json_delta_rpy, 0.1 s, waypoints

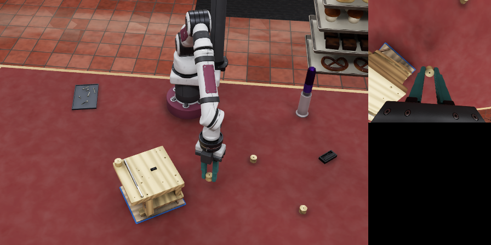R 438 120 109, 3 0 -100, 27 96 1, 22. Camera 1340 169 1224, -71 -10 -70, -13 99 -1

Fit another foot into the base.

{"arm": {"position": {"x": 20.1, "y": -33.9, "z": 31.5}, "rotation": {"roll": -0.2, "pitch": 2.1, "yaw": 0.2}, "grip": 0.00}}
